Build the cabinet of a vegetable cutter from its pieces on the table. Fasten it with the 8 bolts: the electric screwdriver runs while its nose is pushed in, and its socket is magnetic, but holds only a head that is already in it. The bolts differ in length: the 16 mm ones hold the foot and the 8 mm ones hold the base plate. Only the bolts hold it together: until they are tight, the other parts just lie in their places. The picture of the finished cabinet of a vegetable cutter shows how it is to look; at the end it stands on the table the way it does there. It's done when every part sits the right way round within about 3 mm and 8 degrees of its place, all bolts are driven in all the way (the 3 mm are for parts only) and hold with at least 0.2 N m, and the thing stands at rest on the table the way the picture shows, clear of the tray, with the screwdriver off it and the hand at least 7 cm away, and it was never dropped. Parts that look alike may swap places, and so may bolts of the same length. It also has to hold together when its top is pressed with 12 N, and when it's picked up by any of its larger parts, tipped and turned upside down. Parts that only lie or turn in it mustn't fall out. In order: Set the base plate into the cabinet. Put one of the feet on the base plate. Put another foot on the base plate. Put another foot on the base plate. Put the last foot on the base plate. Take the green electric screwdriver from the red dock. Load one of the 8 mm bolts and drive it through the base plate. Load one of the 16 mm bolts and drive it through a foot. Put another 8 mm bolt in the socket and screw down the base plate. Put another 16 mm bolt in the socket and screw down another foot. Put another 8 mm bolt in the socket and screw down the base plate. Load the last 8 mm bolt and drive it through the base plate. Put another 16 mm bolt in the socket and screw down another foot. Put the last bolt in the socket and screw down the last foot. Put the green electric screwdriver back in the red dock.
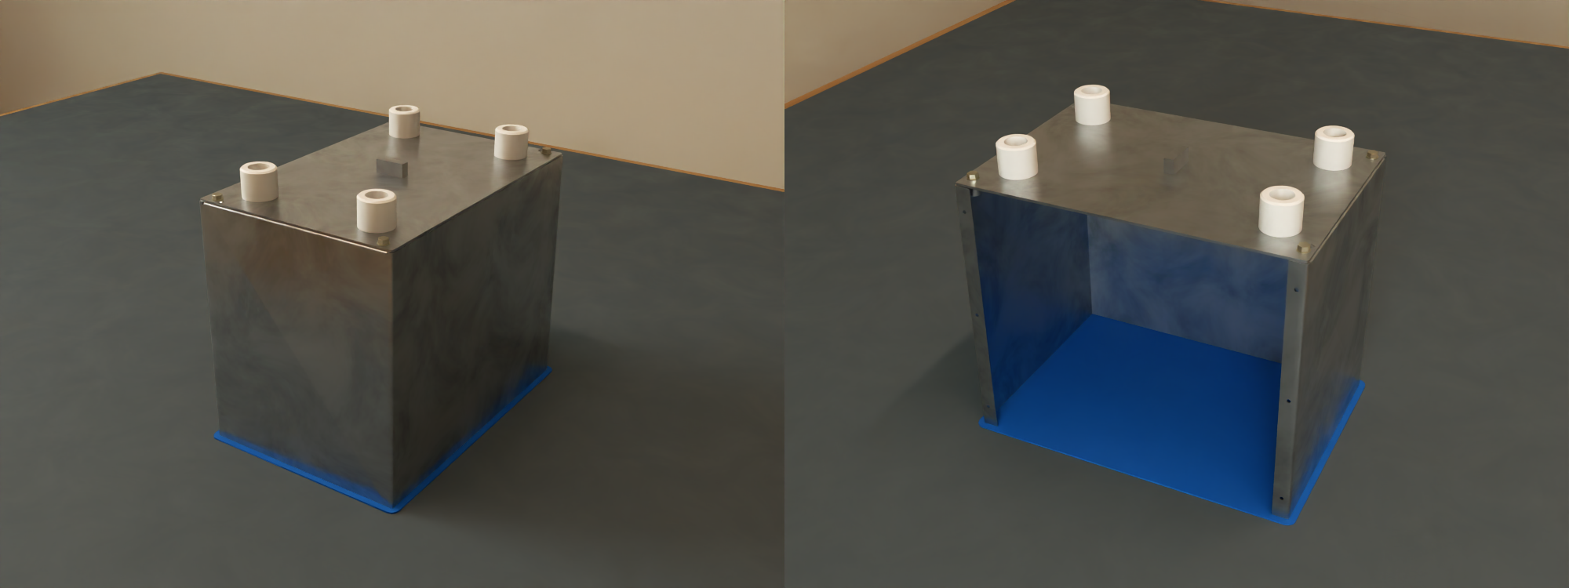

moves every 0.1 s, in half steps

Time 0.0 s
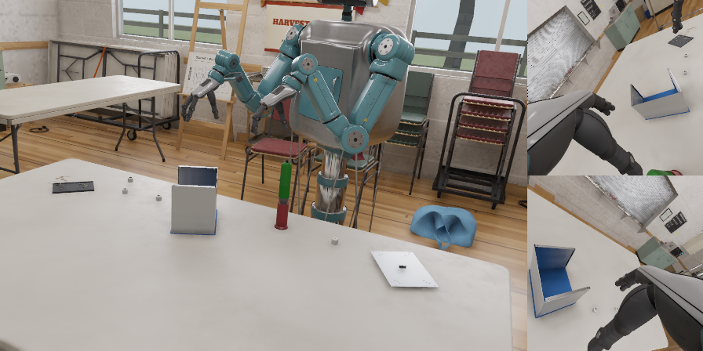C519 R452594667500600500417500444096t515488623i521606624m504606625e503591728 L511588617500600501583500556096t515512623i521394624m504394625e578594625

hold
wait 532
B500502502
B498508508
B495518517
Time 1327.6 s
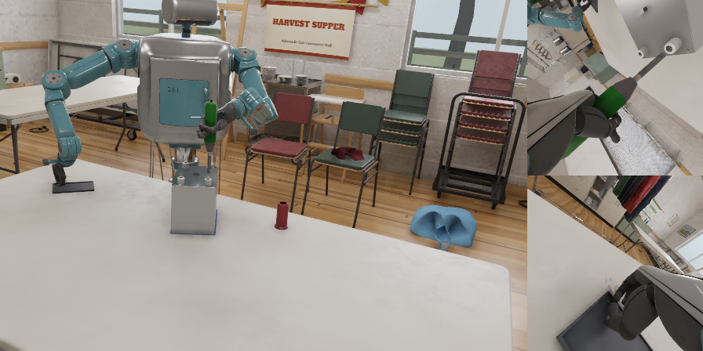C519 R315674684495600506441493581000t518538606i519556608m507544574e308582708 L466588588490519402598484487000t518437617i522432624m505462620e507592698

Ri501495499
Rt500501500
Rt500501500i500497500
Rt500503500
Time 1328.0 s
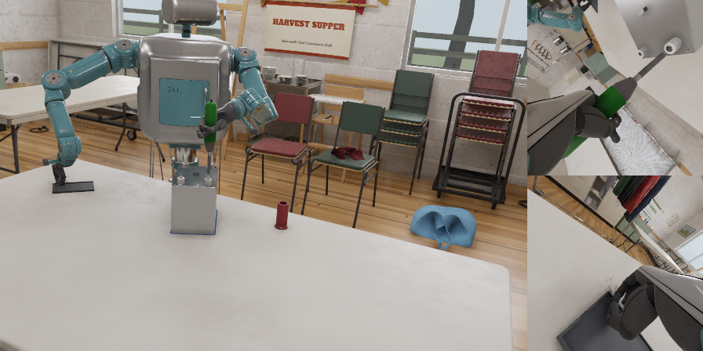C519 R315674684495600506441493581000t518539606i519552608m507544574e308582708 L466588588490519402598484487000t518437617i522432624m505462620e507592698

R500502500t500504500
Rt500501499i500499499
Rt500501498i500497498m500500498
Rm500500497
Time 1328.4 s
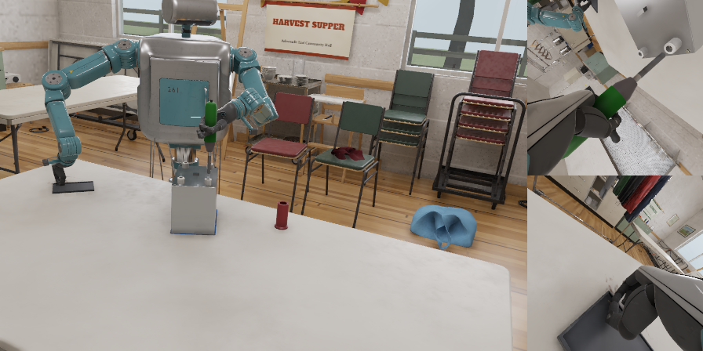C519 R315674684495600506441493581000t517539606i519551607m507544573e309582708 L466588588490519402598484487000t518437617i522432624m505462620e507592698

R500500500t500502499m500500497
Rm500500497
R500500500m500500497
hold
R500502500i500498499
hold
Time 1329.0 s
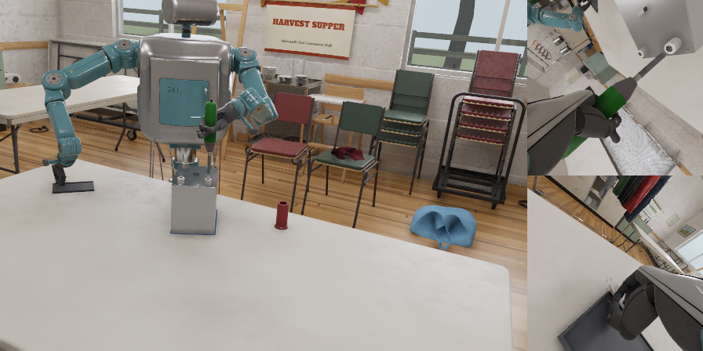C519 R315674683495600506441493581000t517539606i519551607m507544569e309582708 L466588588490519402598484487000t518437617i522432624m505462620e507592698

R500502502
Lt504484490
R500502500i500498500
R500502500
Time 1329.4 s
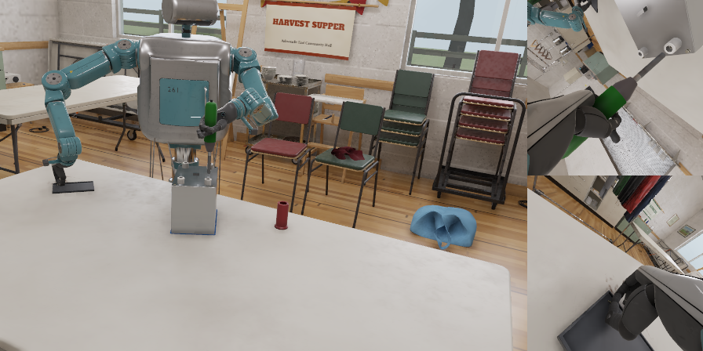C519 R315674684495600506441493581000t517539606i519550607m507544569e309582708 L466588588490519402598484487000t519437617i522432624m505462620e507592698

hold
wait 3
Re498518516
hold
hold
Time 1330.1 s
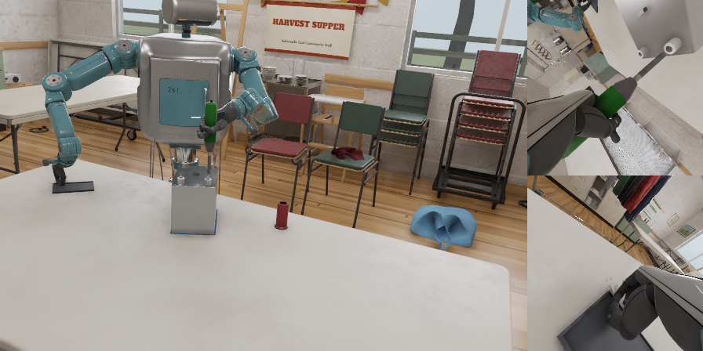C519 R315674683496600506441493581000t517539606i519550607m507544569e308585710 L466588588490519402598484487000t519437617i522432624m505462620e507592698

hold
hold
hold
hold
R502496502
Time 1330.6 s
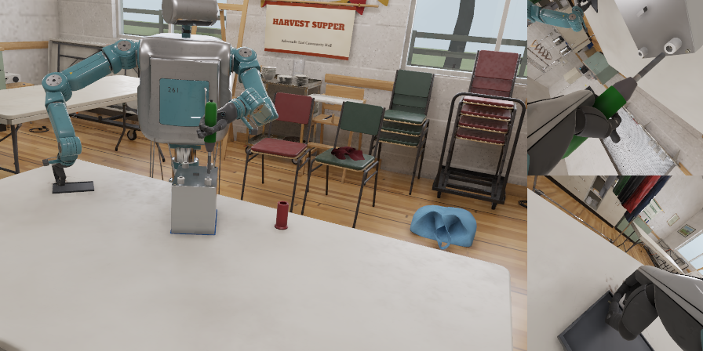C519 R315674683496600505441493581000t517539606i519550607m507544569e308585710 L466588588490519402598484487000t519437617i522432624m505462620e507592698

R507486505
R511476509
R518472514
R515478512
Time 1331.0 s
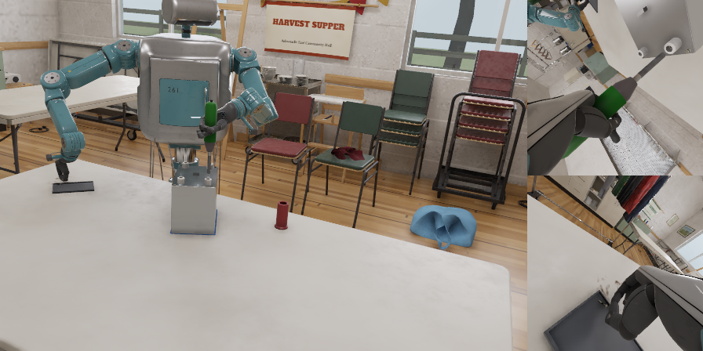C519 R318670686495600505441493581000t517539606i519551608m507544569e306583711 L466588588490519402598484487000t519437617i522432624m505462620e507592698

R507488505
hold
R500500500
hold
Li498517494
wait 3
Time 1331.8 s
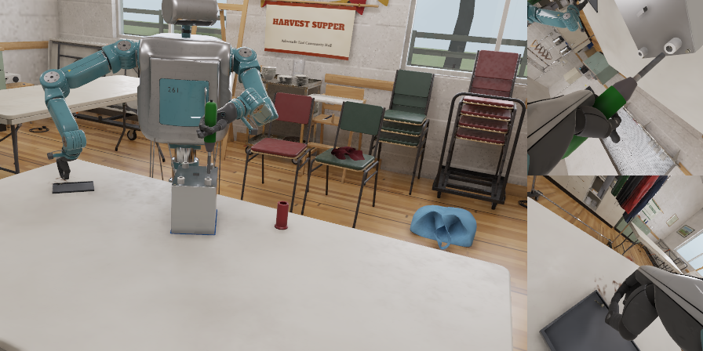C519 R318669686495600506441493581000t517539606i519551608m507544569e306582712 L466588588490519402598484487000t518438617i522432624m505462620e507592698

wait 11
Rt501501499i500501499m500500501
Rt500497500i499505500m499500502
Rt500495500i499509500
Rm500500502
Rm500500502
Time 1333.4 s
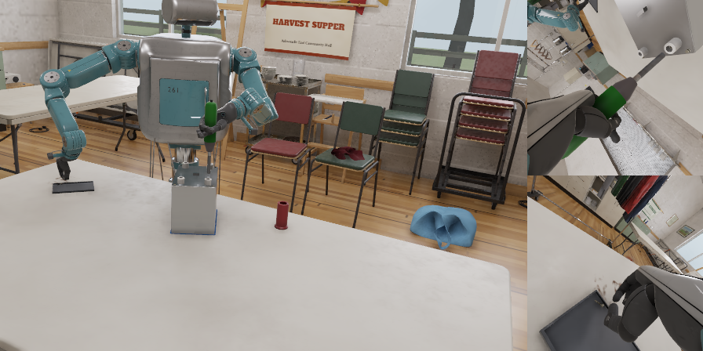C519 R318669686495600506441493581000t517536606i519557608m506544570e306582712 L466588588490519402598484487000t518438617i522432624m505462620e507592698

Rm500500502
Rm500500502
Rt500499500m500500502
Rm500500502
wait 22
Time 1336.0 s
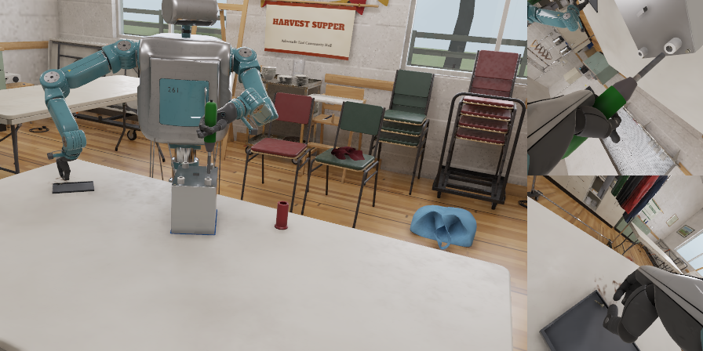C519 R318669686495600506441493581003t517534606i518560608m506543574e306582712 L466588588490519402598484487000t518438617i522432624m505462620e507592698

R494508497
R485518492500498500500
R485524490500496498500
R489522491
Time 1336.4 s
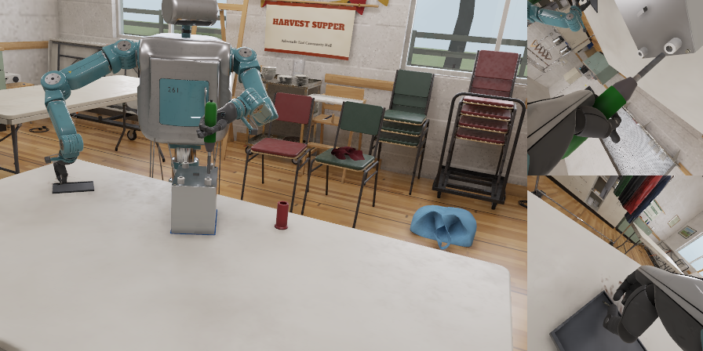C519 R316673684496600506440493580003t517534606i518560608m506543574e307583711 L466588588490519402598484487000t518438617i522432624m505462620e507592698

R494516497
hold
hold
hold
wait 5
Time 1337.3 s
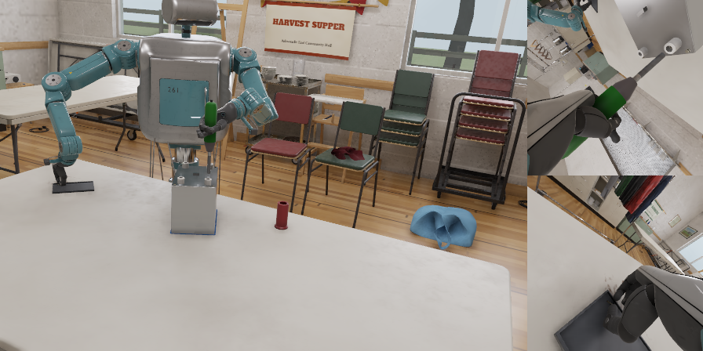C519 R315674684496600505440493580003t517534606i518560608m506543574e308584711 L466588588490519402598484487000t518438617i522432624m505462620e507592698

R500502500
R500506500
R500508500
R500498500
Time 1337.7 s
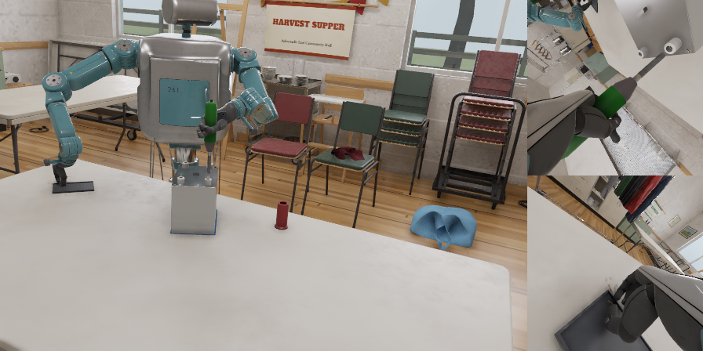C519 R315674684496600506440493580003t517534606i518560607m506543574e308585710 L466588588490519402598484487000t518438617i522432624m505462620e507592698

hold
R500500500
hold
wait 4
Rt500505500i500495500
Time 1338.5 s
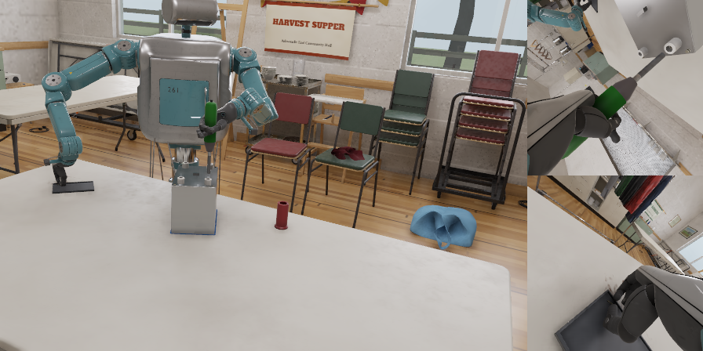C519 R315674684496600506440493580003t517534606i518560608m506543574e308584711 L466588588490519402598484487000t518438617i522432624m505462620e507592698

hold
Ri500495500
Ri500495500
hold
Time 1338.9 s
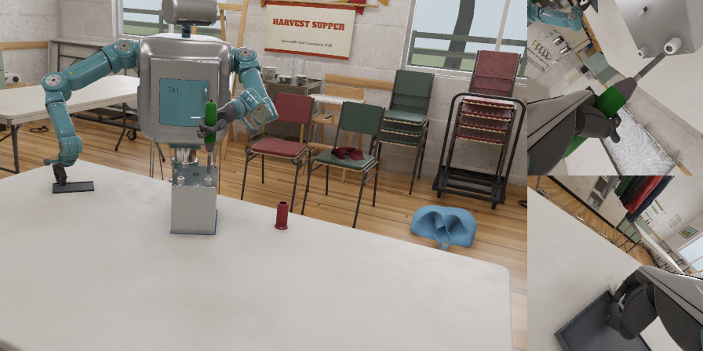C519 R315674684496600506440493580000t517539606i519554608m506543574e308584711 L466588588490519402598484487000t518438617i522432624m505462620e507592698

Rt500501500i500496500
Rt500503500
Rt500500499i500499499
Rt501501498i501498498m500500498 Lt503484490
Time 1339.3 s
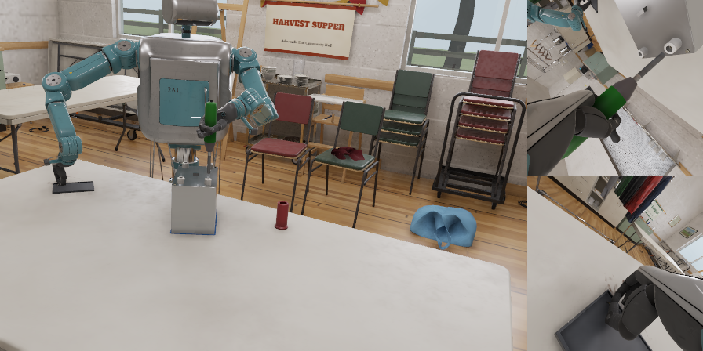C519 R315674684496600505440493580000t517539607i519552608m506543574e308584711 L466588588490519402598484487000t518438617i522432624m505462620e507592698

Rm500500497
R500502500t500502499i500497499m500500497
Rt500502500m500500497
Rm500500497
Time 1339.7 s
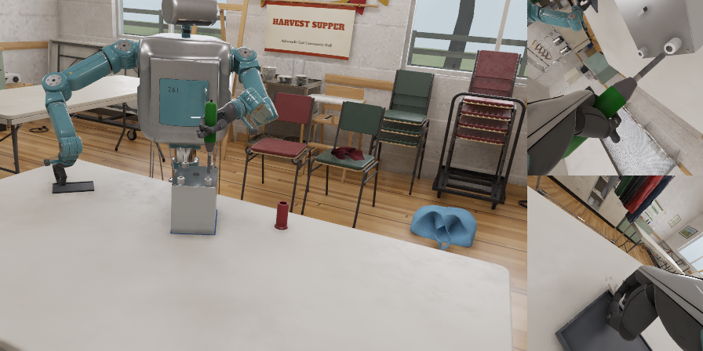C519 R315674684496600505440493580000t517539605i519551607m506544571e308584710 L466588588490519402598484487000t518437617i522432624m505462620e507592698

R500502502
Lt504484490
hold
R500500500
hold
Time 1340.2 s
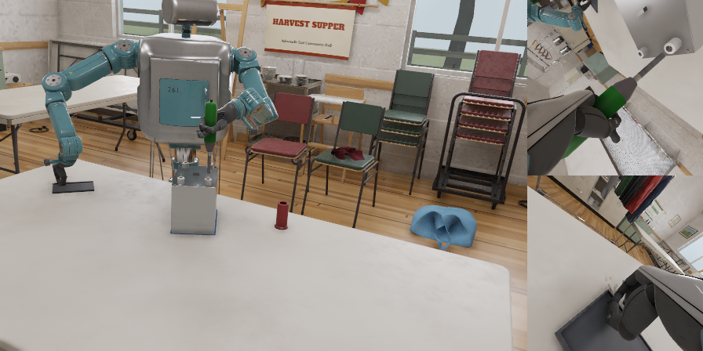C519 R315674684496600505440493580000t518539606i519550607m506544569e308584710 L466588588490519402598484487000t518438617i522432624m505462620e507592698

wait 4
Rm500500499
hold
hold
Re501514510
hold
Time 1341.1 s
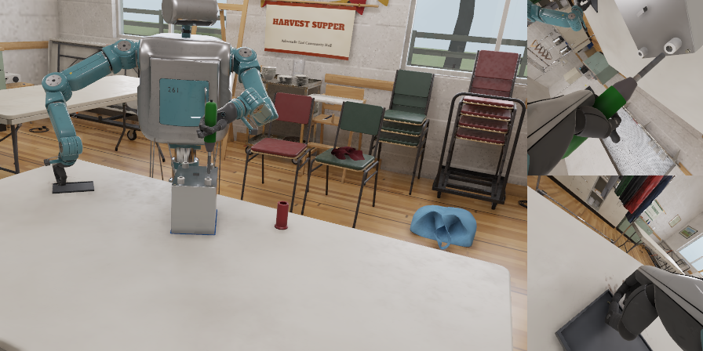C519 R315674684496600506440493580000t518539606i519551607m507544568e308585711 L466588588490519402598484487000t518438617i522432624m505462620e507592698

R498502502
hold
hold
R500502500
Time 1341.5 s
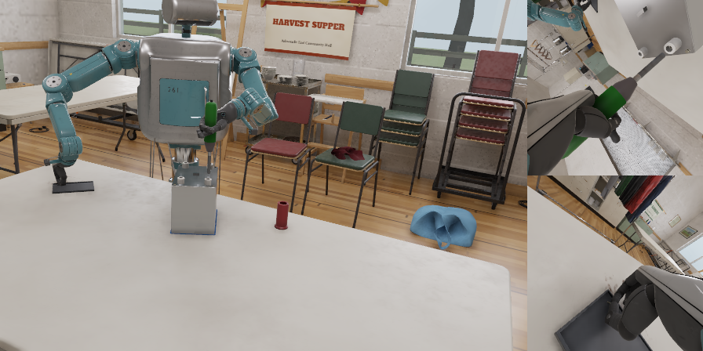C519 R315674684496600505440493580000t518539606i519550607m507544568e308586712 L466588588490519402598484487000t518438617i522432624m505462620e507592698

hold
R502498502
R505488506
R509478509
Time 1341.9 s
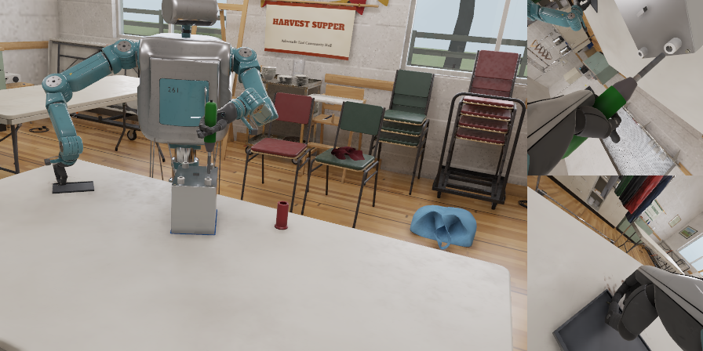C519 R316674684496600506440493580000t518539606i519551607m507544568e308586712 L466588588490519402598484487000t518438617i522432624m505462620e507592698

R515472512
R517474512
R511486507
hold
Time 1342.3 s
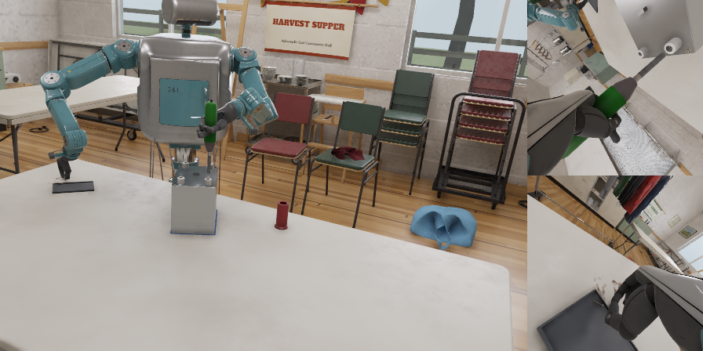C519 R319669687496600505440493580000t518539606i519551607m507544568e306583713 L466588588490519402598484487000t518438617i522432624m505462620e507592698

R500500500
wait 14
Ri500499499m500500501
Rt500499500i500503500m500500502
Rt500496500i499508500
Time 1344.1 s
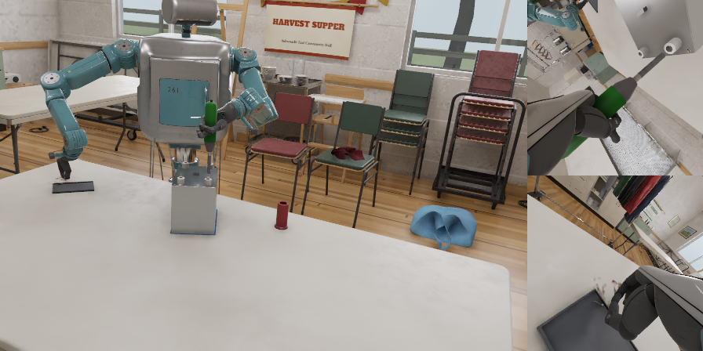C519 R319669687496600506440493580000t518539606i519551607m507544568e306583713 L466588588490519402598484487000t518438617i522432624m505462620e507592698

Rt500495500i499509500m500500502
Rm500500502
Rm500500502
Rm500500502
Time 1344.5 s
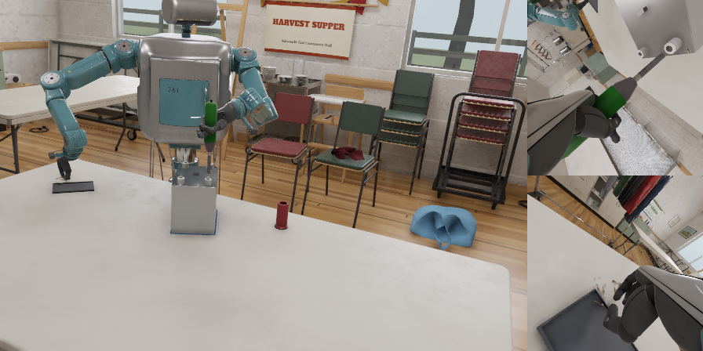C519 R319669687496600506440493580003t518534606i518560607m507543572e306583713 L466588588490519402598484487000t518438617i522432624m505462620e507592698

Rm500500502
Rm500500502
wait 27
R500500502500492500500
R500500504500482500500
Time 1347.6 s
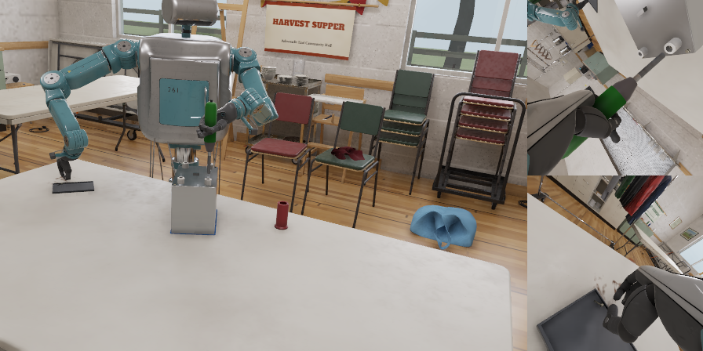C519 R319669687496600505437493577003t517534606i518561607m507543574e306583713 L466588588490519402598484487000t518438617i522432624m505462620e507592698

R500500504500478500500
R500500504500478500500
R500500504500484500500
Lt505484490
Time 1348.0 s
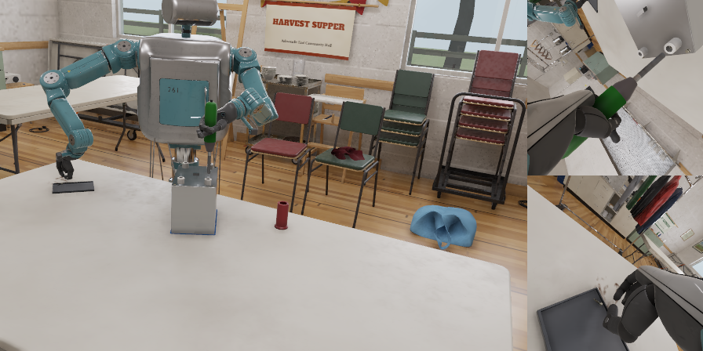C519 R319669687495600505427493568003t517534606i518561607m507543574e305583714 L466588588490519402598484487000t518438617i522432624m505462620e507592698

hold
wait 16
R498500498
R491510491
R484520482498498500500
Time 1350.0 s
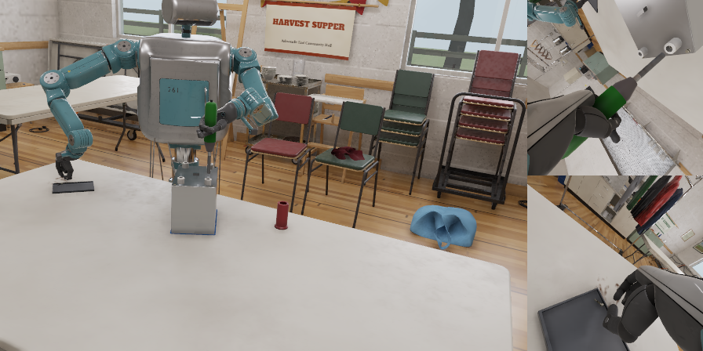C519 R318670687495600505427493568003t517534606i518561607m507543574e305583714 L466588588490519402598484487000t518438617i522432624m505462620e507592698

R484524484
R491522491500498502500
hold
R498504500
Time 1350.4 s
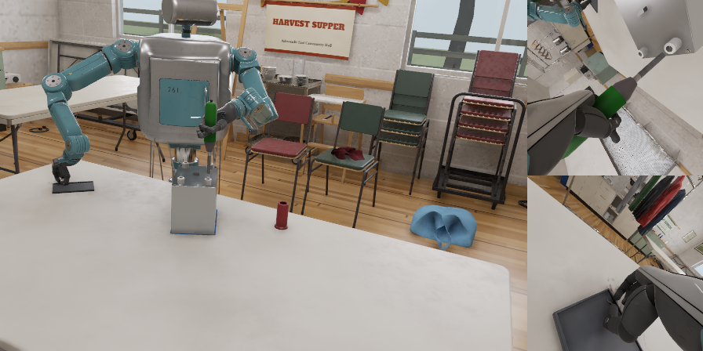C519 R316674684495600505426493567003t517534606i518561607m507543574e307585713 L466588588490519402598484487000t518438617i522432624m505462620e507592698

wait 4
Lt504485491
hold
R500500500
R500504500 Lt504484490
R500506500
